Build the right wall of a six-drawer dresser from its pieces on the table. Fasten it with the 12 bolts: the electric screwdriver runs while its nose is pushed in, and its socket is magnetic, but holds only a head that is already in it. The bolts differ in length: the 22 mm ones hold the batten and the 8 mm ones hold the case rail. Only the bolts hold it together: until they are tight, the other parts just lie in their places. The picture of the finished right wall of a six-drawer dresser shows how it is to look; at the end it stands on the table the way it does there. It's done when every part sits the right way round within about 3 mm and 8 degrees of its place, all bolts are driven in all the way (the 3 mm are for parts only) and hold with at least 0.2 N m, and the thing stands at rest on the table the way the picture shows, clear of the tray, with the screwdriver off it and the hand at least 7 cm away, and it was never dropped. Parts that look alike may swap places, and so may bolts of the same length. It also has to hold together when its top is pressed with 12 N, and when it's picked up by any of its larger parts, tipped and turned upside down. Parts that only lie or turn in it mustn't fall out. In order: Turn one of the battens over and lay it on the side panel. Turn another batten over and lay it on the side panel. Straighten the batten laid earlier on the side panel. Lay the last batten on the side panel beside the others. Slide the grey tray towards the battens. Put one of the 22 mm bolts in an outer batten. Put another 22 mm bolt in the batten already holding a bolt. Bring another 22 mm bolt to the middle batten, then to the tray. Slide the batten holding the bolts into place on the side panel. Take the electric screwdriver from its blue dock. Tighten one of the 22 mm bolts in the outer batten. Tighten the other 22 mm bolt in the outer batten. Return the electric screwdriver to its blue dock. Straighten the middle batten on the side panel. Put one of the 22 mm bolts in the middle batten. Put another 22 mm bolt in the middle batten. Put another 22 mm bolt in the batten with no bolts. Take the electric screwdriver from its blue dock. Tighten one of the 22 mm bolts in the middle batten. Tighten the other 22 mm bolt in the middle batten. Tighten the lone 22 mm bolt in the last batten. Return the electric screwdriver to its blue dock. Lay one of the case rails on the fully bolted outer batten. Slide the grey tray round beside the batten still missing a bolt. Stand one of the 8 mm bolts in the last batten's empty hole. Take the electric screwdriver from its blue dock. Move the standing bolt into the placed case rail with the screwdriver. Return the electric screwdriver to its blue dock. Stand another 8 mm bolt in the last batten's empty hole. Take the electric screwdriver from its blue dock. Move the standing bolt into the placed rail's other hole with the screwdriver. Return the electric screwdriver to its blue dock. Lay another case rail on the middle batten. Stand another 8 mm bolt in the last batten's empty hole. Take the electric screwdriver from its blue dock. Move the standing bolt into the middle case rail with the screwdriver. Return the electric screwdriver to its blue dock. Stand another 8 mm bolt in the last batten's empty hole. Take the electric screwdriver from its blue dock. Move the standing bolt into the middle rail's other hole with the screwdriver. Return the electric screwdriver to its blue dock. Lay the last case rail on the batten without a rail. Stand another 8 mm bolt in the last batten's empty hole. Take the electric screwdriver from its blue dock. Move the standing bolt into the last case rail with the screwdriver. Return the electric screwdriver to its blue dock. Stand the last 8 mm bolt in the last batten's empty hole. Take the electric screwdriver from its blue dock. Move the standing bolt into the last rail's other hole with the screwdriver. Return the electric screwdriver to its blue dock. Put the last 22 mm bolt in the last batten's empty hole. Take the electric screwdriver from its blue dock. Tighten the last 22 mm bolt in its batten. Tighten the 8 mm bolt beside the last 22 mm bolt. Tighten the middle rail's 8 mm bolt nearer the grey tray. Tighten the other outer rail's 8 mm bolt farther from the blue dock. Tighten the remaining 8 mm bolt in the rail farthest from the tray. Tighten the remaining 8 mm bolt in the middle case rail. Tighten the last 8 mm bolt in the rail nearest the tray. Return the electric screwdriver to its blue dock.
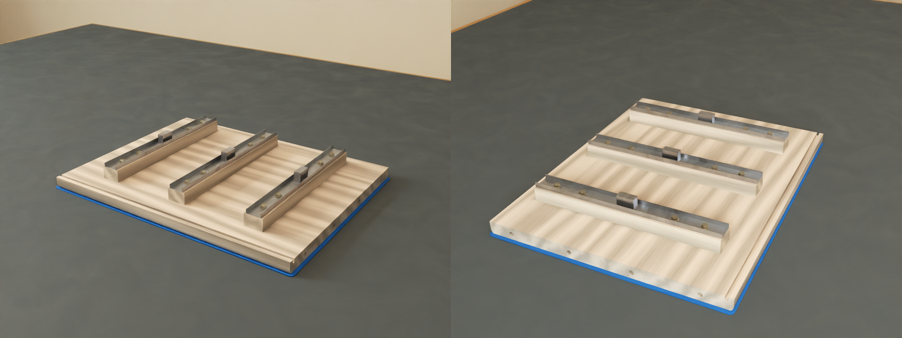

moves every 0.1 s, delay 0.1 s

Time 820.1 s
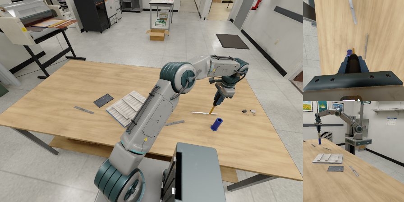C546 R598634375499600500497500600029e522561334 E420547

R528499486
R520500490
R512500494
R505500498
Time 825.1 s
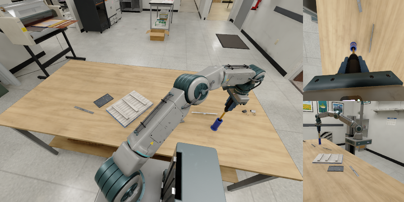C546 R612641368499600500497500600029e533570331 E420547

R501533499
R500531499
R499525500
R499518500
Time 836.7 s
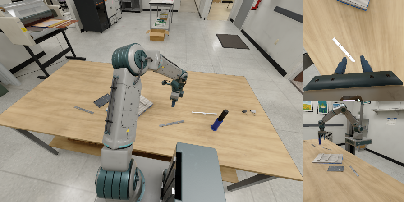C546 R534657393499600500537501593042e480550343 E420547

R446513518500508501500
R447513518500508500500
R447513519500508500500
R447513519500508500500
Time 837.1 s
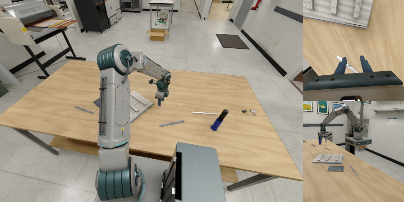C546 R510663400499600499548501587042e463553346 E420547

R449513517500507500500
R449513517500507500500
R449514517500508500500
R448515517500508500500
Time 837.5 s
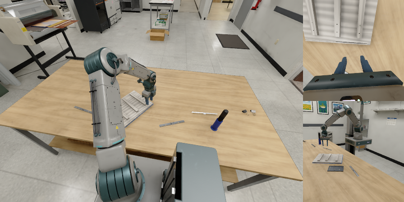C546 R489669408499600499557501582042e451558348 E420547

R447515517500508501500
R447514517500508501500
R449514517500508500500
R454514515501506500500
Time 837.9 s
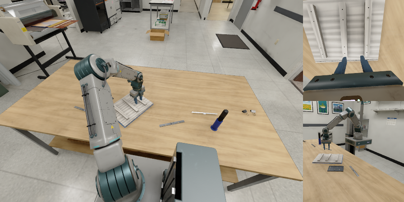C546 R470674413499600499566502575042e442564349 E420547

R463513512501505500500
R476510508500504500500
R486508504500502500500
R494504501
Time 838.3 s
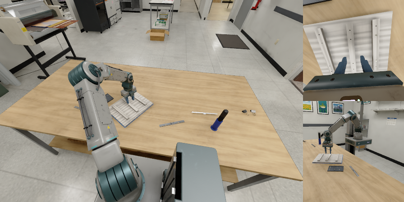C546 R454680419500600499572501570042e433572349 E420547

hold
R500500500
hold
hold
hold
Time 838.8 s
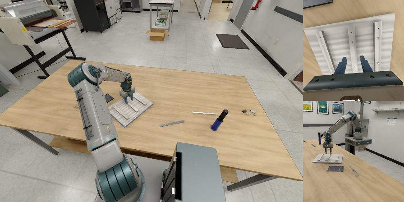C546 R453680419499600499571501570042e433572349 E420547

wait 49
R500502500
R500506500
R500510500
R500512500
R499514500
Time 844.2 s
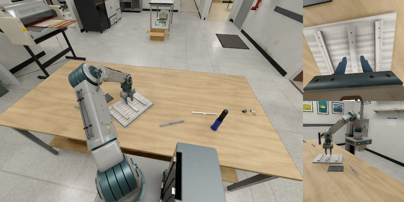C546 R453683419499600499572501570042e433574350 E420547

R499516500
R499515500
R500512500
R500508500
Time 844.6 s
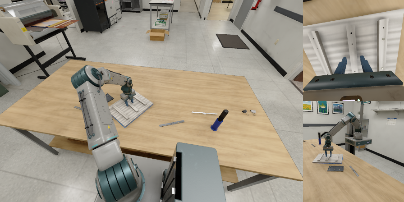C546 R453689419499600499572501570042e433577352 E420547

R500506500
hold
hold
hold
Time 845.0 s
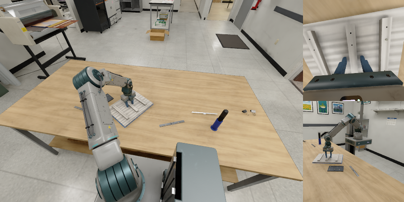C546 R453691419499600499571501570042e433578353 E420547

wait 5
R500500500501500500460
R500500500501500500460
R500500500500500500466
hold
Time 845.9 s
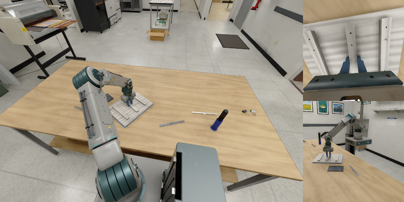C546 R453691419499600500571501570021e433578353 E420547

hold
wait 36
R500499500
R500498500
R499497500
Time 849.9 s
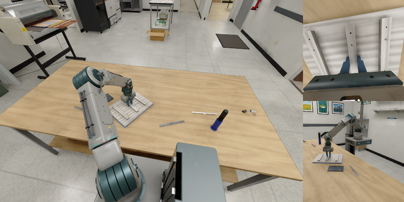C546 R453691419499600499572501570020e433578353 E420547

R497497499500498500500
R497498498500496500500
R497500497500495500500
hold
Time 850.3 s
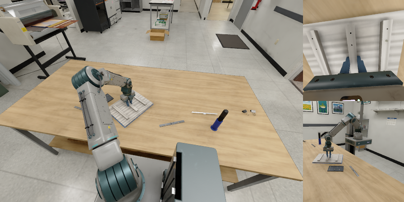C546 R452690418499600500569501572020e433577352 E420547

hold
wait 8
R499500499
R499501499
R500501500
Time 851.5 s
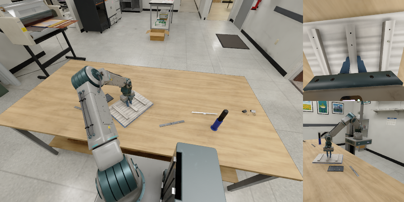C546 R452691418499600499568501573020e433577352 E420547

R501501500
R501501500
hold
R500501500
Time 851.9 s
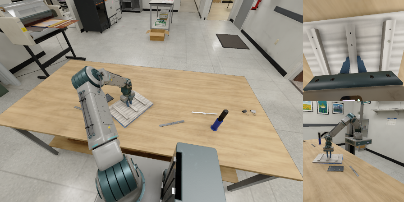C546 R452691418499600499568501574020e433577352 E420547

R500501500
R500502499
hold
R500502499
R500502500500500501500
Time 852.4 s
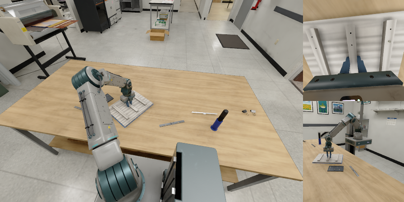C546 R452692418500600499568501574020e433578352 E420547

hold
R500500500
hold
hold
hold
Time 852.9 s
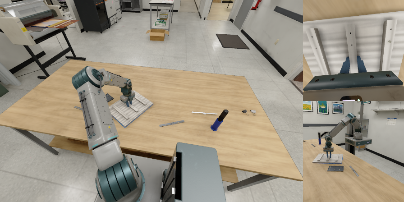C546 R452692418499600499567501574020e433578352 E420547

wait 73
R500500500500500500519
hold
hold
hold
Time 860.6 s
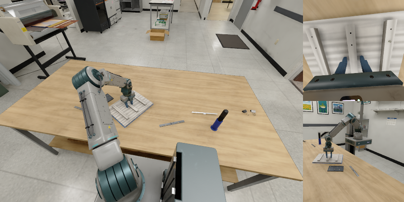C546 R452692418499600499567501574039e433578352 E420547

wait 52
R500497500
R500493500
R500486500
R501482500
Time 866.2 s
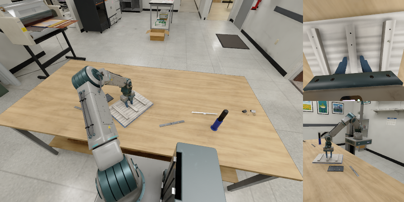C546 R452690418499600499567501574039e433576352 E420547

R508479501498499497500
R517479503496499494500
R530483506492498491500
R540487507490498488482
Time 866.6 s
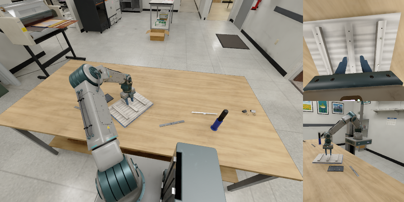C546 R456681419504600496567500575039e433575351 E420547

R545490508489497487500
R541491507489497488500
R533494506491498490500
R522496504494499493500
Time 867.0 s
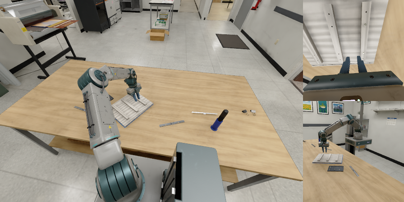C546 R472678422520597483564501577021e436582356 E420547

R510498502
hold
R501500500
hold
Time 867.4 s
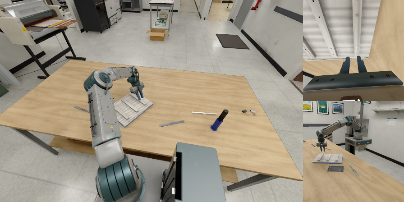C546 R477677423526594478563501577021e439586358 E420547

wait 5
B503500500
B511500500
B524500500
B536500500
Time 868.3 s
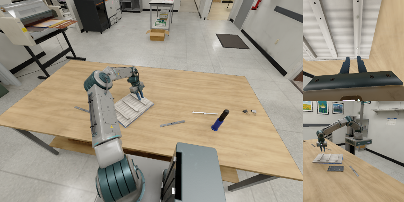C546 R477676423525594478563501577021e439586358 E420547

B547500500
B555500500
B563500500
B568500500
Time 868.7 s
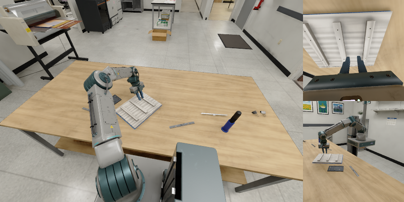C546 R477676423525594478563501577021e441586358 E420547

B571500500
B571500500
B569500500
B565500500
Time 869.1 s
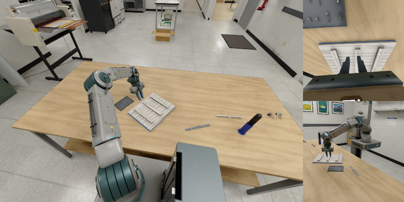C546 R477677423526594478563501577021e439586358 E420547

B559500500
B551500499
B541500499
B530500499
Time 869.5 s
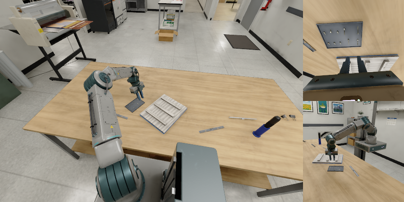C546 R478677423526594478563501577021e439586358 E420547

B517500500
hold
hold
hold
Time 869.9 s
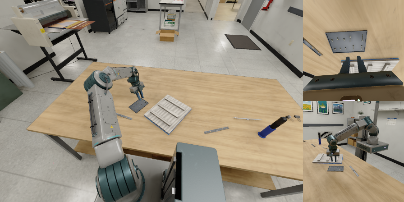C546 R477676423526594478563501577021e438586358 E420547

hold
hold
hold
hold
hold
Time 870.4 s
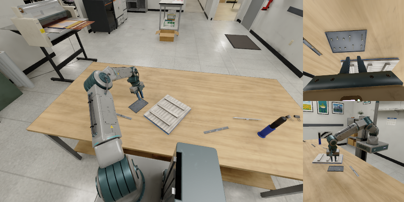C546 R477677423526594478563501577021e439586358 E420547

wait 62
R500501500500500500488
R500503500
R500506500500501500500
R500507500
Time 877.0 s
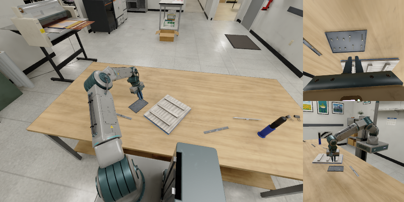C546 R477677423526594478563501577009e439587359 E420547

R500507500500501500500
R500506500500501500500
R500506500
R499506500500501500500
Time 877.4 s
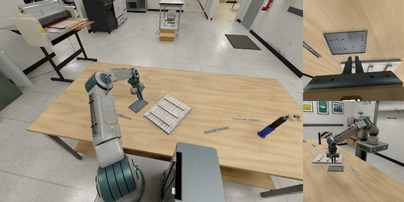C546 R477680423525594478565501576009e439589359 E420547

R499506500
R499505500500502500500
R500505501
R500506501
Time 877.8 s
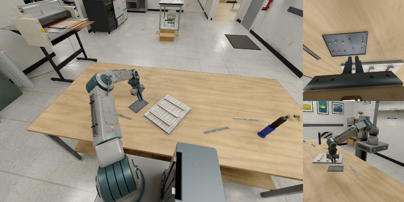C546 R477682423525594477566501575009e439591360 E420547

R500506500500501500500
R500506499
R500506499
R500506500500501500500
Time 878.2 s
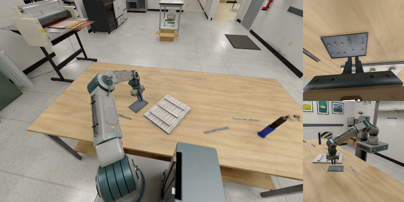C546 R477685423525594477567501574009e439592360 E420547

R499505500
R500506500500501500500
R500506500500501500500
R500506500
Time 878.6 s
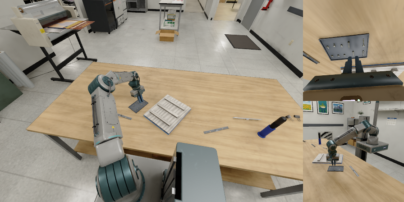C546 R477687423524594476568501573009e440594361 E420547

R500505500501501500500
R500506500
R499506500500501500500
R499506500
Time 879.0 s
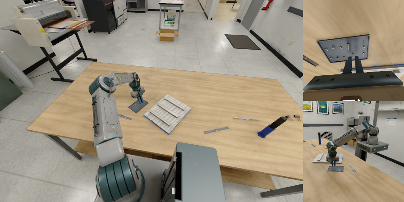C546 R477690423524594477569500573009e440596361 E420547

R499505500500502500500
R500505500
R501504500
R501504500
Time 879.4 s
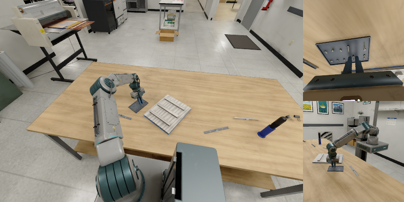C546 R477692423524594476570500571009e440598362 E420547

R500504500
hold
R500502500
R500502500
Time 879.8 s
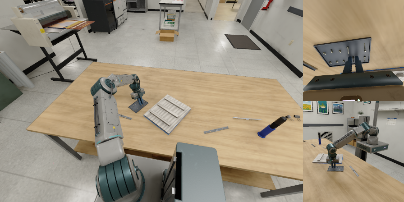C546 R477693423524594476570500571009e440598362 E420547

hold
R500500500
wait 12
R500500500500500500490
hold
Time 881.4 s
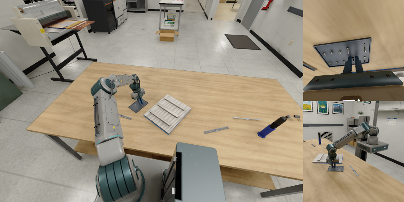C546 R477694423524594476570500571006e440598362 E420547

hold
hold
hold
hold
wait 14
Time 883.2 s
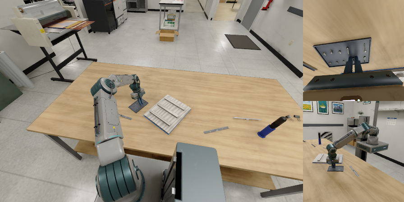C546 R477694423524594476570500571006e440598362 E420547

hold
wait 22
R500497500
R500494500
R500488500500499500500
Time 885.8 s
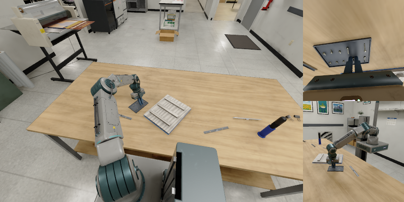C546 R477693423524594476570500571006e440598362 E420547

R501484499500498501500
R502482497501493503500
R504484494501488504500
R506487492502479506500
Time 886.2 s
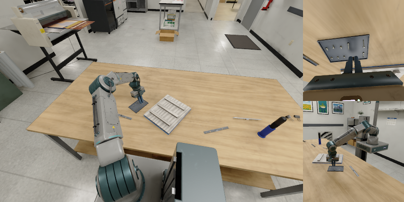C546 R478687422523595478565502576006e440590360 E420547

R509492489503472508500
R511494486504466508500
R512496485505464507500
R512496485505462505500
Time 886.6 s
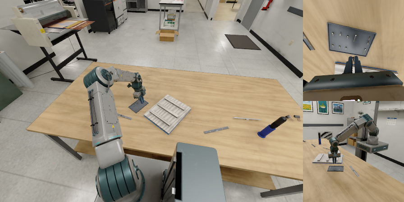C546 R481684418519598491530503595006e443574355 E420547

R514497485505462504500
R514497485505462501500
R515498485505462499500
R516498486505462497500
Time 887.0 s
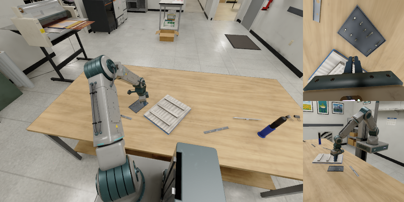C546 R487683412515599508477495597006e454561350 E420547

R517499486505462495500
R518499486505462493500
R517499486504463491500
R518499487504463489500
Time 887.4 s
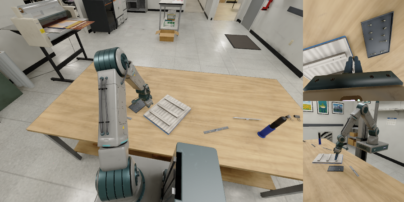C546 R493683407514597521435493576006e466554347 E420547

R518499488504464488500
R519499488503465486500
R519499489502465484500
R518499489502466482500
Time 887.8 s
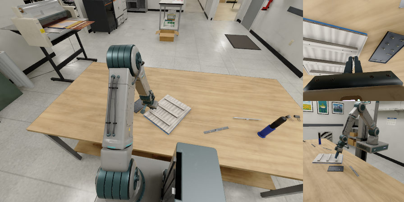C546 R501682402516592536404506528006e477550343 E420547

R519498490502467481500
R518497490501468479500
R518497491500469478500
R517497492499470477500
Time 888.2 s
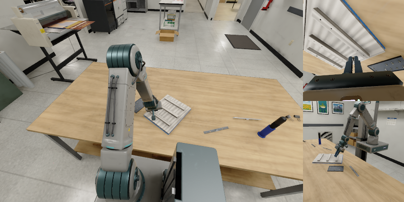C546 R507681398520587545405529488006e475550343 E420547

R518497492499471476500
R517496492498472474500
R516495493497473473500
R515494494496474472500
